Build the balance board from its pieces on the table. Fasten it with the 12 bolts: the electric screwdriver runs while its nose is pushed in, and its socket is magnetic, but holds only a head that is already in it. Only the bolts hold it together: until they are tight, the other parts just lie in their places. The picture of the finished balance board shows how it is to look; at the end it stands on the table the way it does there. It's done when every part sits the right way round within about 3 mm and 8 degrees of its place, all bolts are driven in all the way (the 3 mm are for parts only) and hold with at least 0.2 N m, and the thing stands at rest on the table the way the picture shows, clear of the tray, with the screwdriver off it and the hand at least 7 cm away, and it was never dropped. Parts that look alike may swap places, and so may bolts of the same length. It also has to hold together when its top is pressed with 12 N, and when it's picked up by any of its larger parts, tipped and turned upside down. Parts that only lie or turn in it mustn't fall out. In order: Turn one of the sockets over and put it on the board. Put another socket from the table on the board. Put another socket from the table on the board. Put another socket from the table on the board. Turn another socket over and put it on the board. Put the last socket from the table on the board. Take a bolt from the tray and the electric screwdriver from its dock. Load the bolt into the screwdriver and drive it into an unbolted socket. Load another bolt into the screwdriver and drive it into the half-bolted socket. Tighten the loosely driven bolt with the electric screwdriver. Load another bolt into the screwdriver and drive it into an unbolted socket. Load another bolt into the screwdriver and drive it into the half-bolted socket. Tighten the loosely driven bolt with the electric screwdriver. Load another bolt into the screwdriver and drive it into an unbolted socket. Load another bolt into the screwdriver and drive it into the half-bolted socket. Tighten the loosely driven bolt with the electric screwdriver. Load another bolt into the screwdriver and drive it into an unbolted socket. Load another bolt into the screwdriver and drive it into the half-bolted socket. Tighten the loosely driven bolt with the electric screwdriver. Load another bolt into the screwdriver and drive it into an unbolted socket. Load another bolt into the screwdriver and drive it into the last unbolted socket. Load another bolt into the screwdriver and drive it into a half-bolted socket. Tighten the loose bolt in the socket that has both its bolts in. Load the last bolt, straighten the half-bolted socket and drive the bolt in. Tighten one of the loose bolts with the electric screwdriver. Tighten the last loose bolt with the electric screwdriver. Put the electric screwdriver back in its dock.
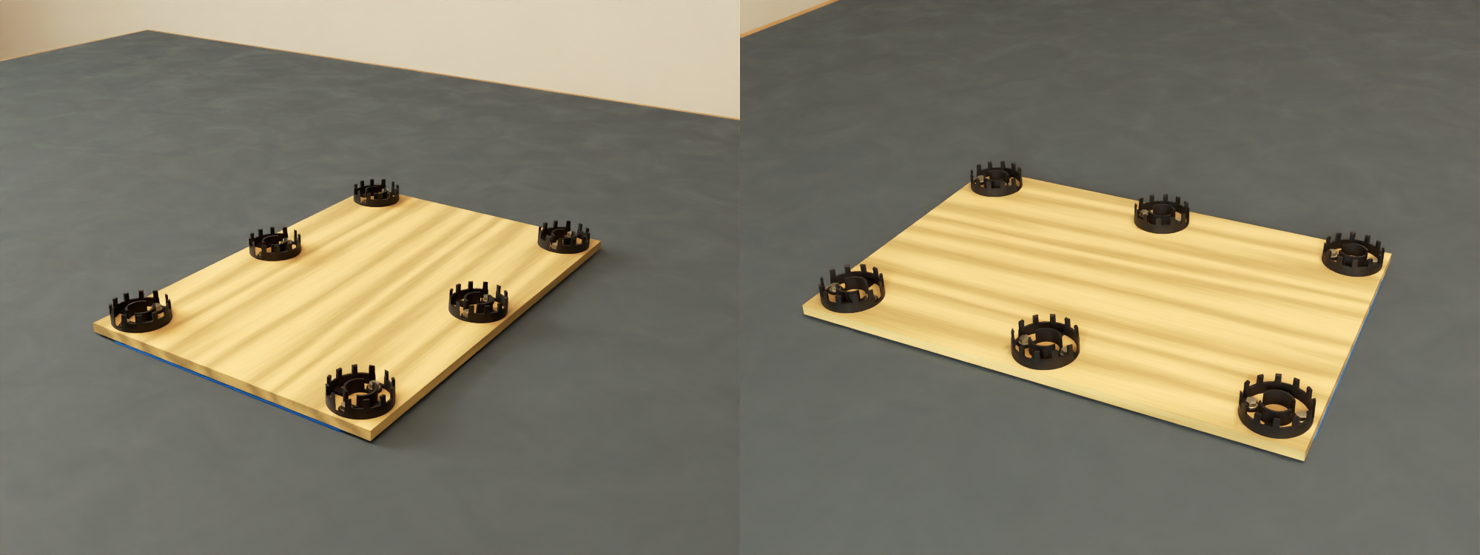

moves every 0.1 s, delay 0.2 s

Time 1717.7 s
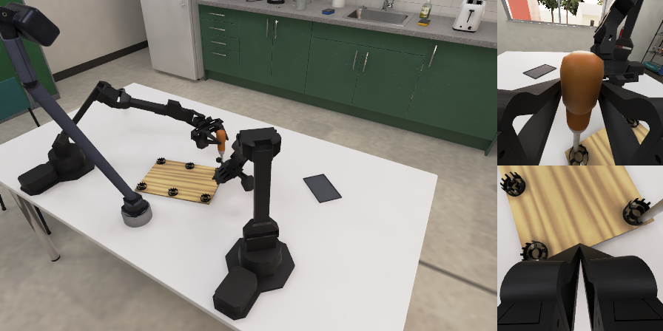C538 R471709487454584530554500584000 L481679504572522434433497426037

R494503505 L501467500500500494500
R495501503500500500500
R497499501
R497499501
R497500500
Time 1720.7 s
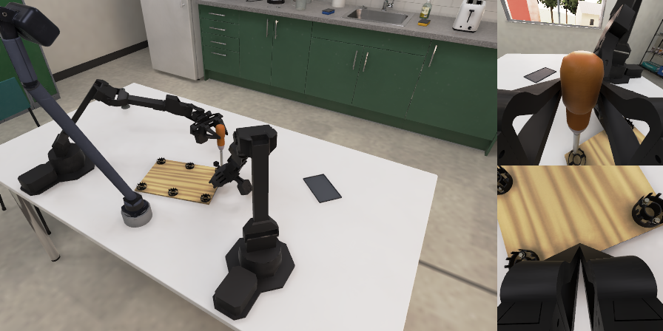C538 R469714488455584530555500583000 L480672504572522434433497426037

hold
hold
L500455501
hold
hold
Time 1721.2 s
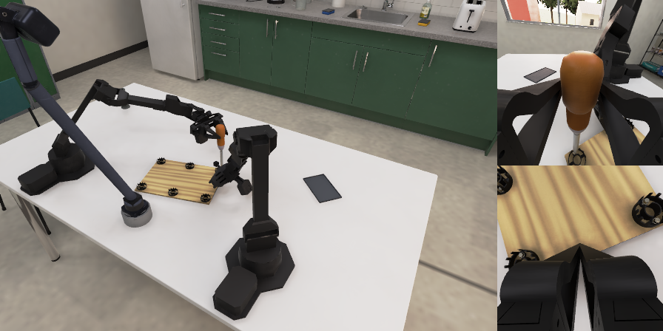C538 R469714488455584530555500583000 L480672504572522434433497426037

hold
hold
hold
hold
hold
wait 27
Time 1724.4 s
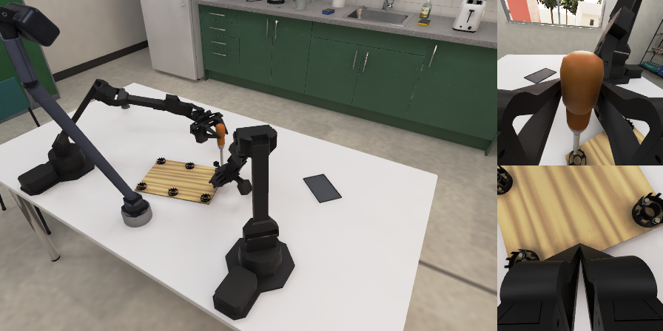C538 R469714488455584530555500583000 L481671504572522434433497426037

hold
hold
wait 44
L498461500
L495462498
L491463496500500493500
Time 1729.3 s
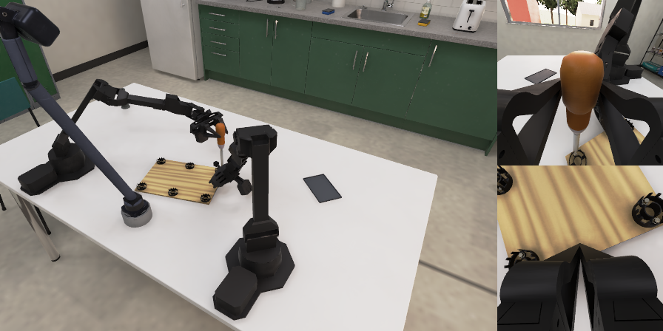C538 R469714488455584530555500583000 L481671504572522434433498426037

L487464495500501494500
L484466495
L484467498500501494500
L486473500500500495500
L492483503500500496500
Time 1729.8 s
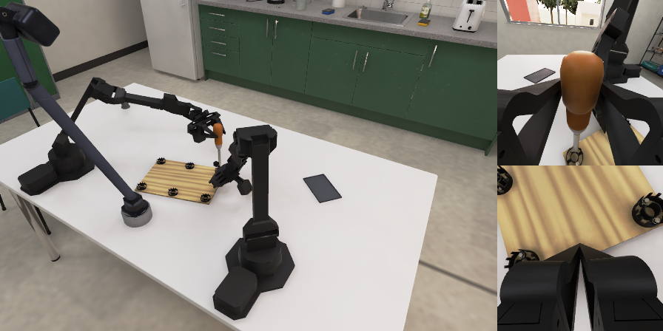C538 R469714488455584530555500583000 L477671503571523434432498426037

L496489504499499497500
L499487505
L500485505
hold
hold
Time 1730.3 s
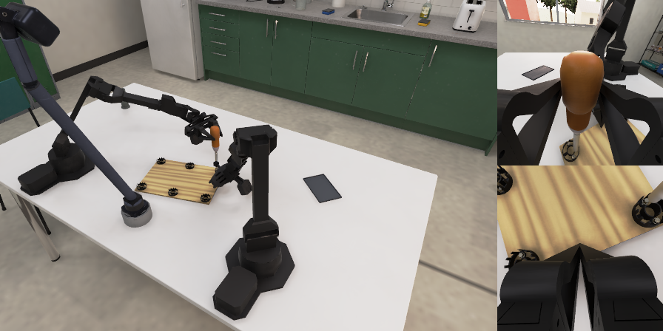C538 R469714488455584530555500583000 L475674504571523434432498427037

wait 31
L500484504
L498486506
L497488508
L497488509
L498487508
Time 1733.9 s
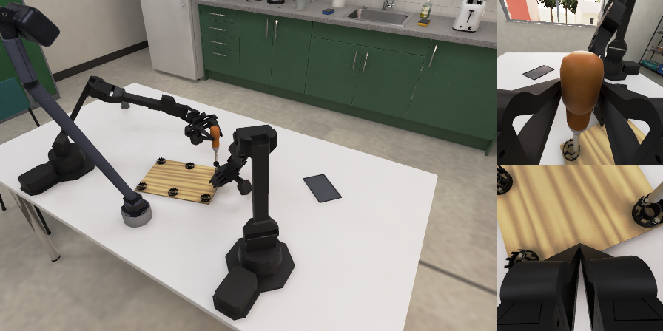C538 R469714488455584530555500583000 L475675504571523434432498426037

L499486505
L500485503
L501485501
hold
hold
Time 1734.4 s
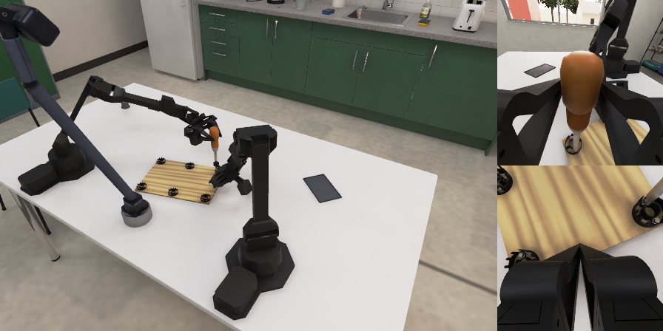C538 R469714488455584530555500583000 L474676506572523434433498426037

L501486501
hold
hold
hold
L501485501
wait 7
L500485500
L499484499
L499484497
L499483496
hold
L500481496
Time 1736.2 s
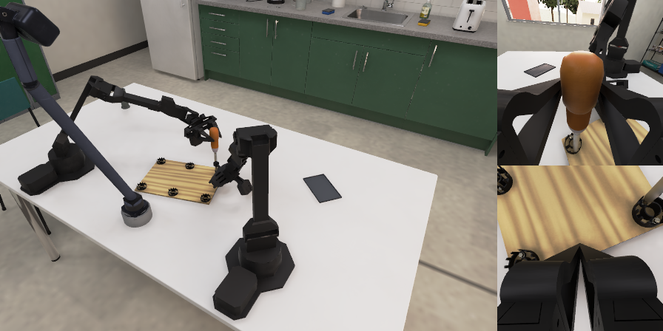C538 R469714488455584530555500583000 L474677506572523434433497426037

hold
hold
hold
hold
hold
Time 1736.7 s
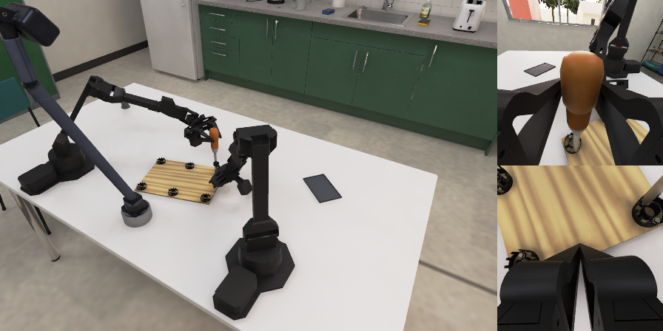C538 R469714488455584530555500583000 L474677506572523434433497426037

hold
hold
hold
hold
hold
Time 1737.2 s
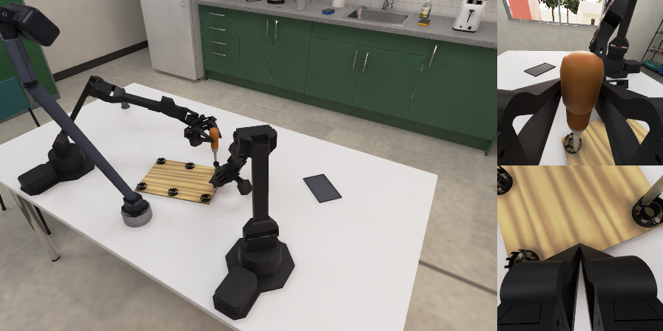C538 R469714488455584530555500583000 L474677506572523434433497426037

hold
hold
hold
hold
hold
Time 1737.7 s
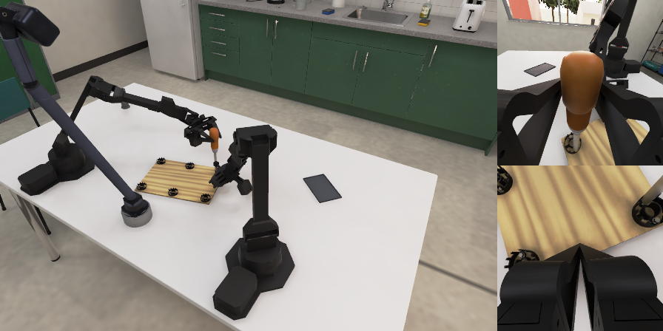C538 R469714488455584530555500583000 L474677506572523434433497426037

hold
hold
hold
hold
hold
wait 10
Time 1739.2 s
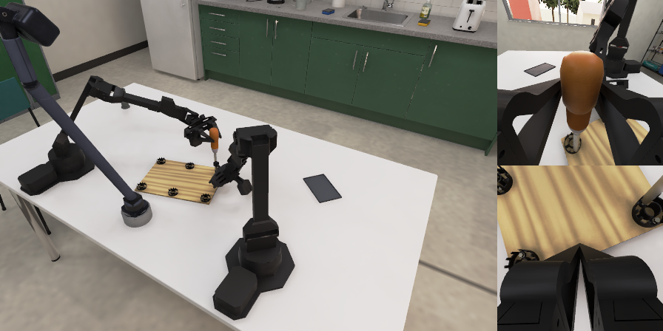C538 R469714488455584530555500583000 L474677506572523434433497426037

hold
hold
hold
hold
hold
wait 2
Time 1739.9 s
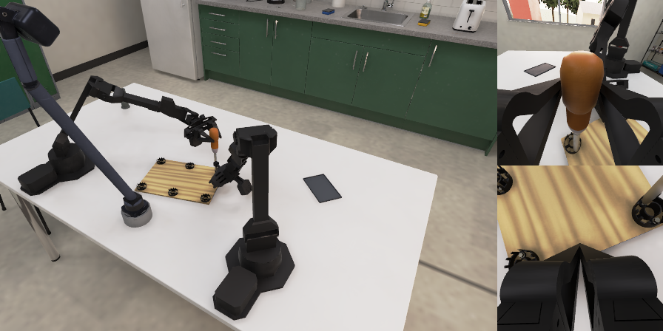C538 R469714488455584530555500583000 L474677506572523434433497426037

hold
hold
hold
hold
hold
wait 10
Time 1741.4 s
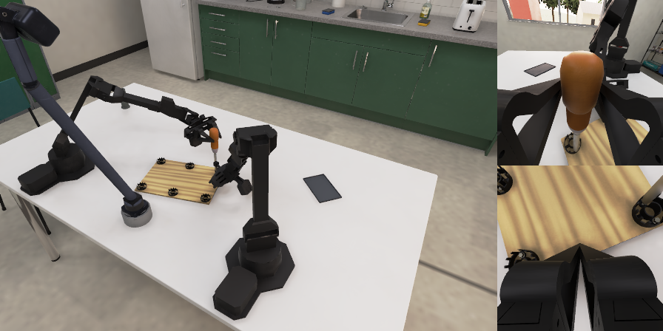C538 R469714488455584530555500583000 L474677506572523434433497426037

hold
hold
hold
hold
hold
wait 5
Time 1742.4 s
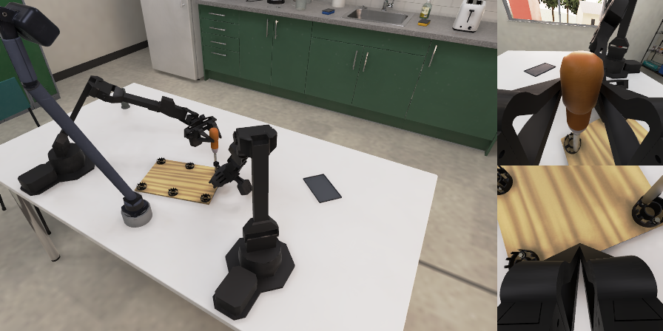C538 R469714488455584530555500583000 L474677506572523434433497426037

hold
L500481497
L500483497
L500484498
L501486498
hold
L501486499
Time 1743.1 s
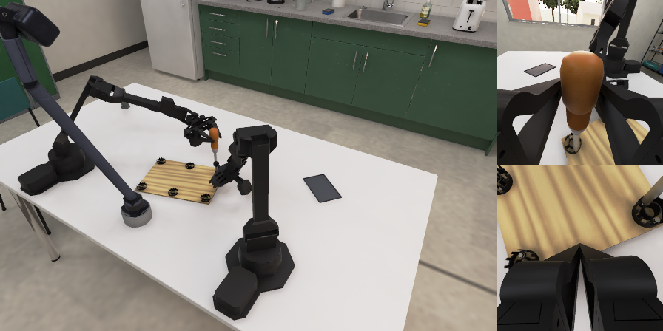C538 R469714488455584530555500583000 L474677506572523434433498426037

hold
hold
hold
hold
hold
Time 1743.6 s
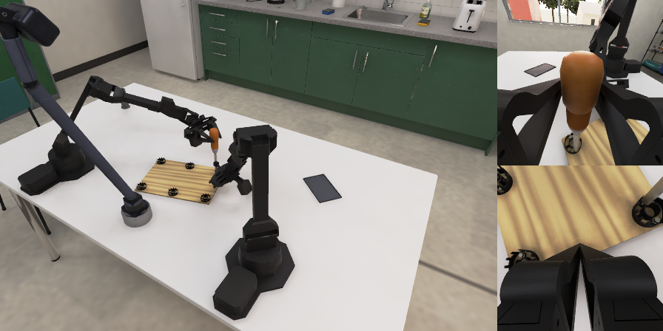C538 R469714488455584530555500583000 L474678506572523434433498426037

hold
hold
hold
hold
hold
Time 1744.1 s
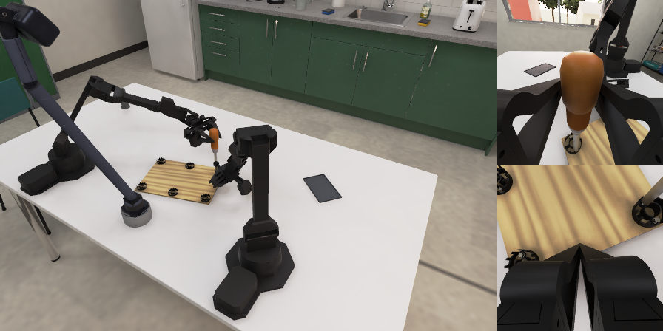C538 R469714488455584530555500583000 L474678506572523434433498426037

hold
hold
hold
hold
hold
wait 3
